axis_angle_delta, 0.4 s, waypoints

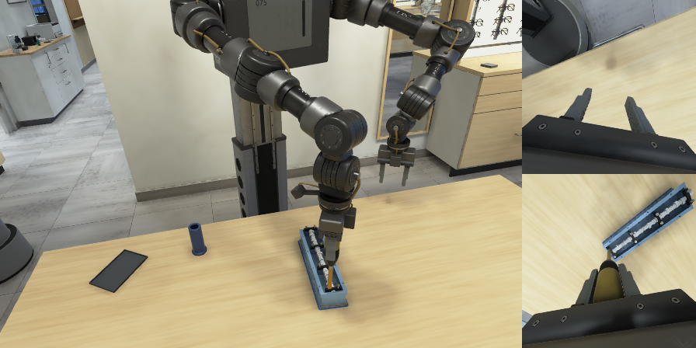R 648 -153 196, 0 0 -100, -74 67 0, 35. L 401 267 116, 0 0 -100, 73 68 0, 60. Base. Camera 1123 -507 744, -80 32 -51, 41 91 -7

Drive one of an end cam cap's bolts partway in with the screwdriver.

right position: -0.1 0.1 -0.1; rotation: 0.00 -0.01 1.00 18.9; gripper: 2.5
left position: 0.0 0.0 0.0
base: 0.0 0.0 0.0
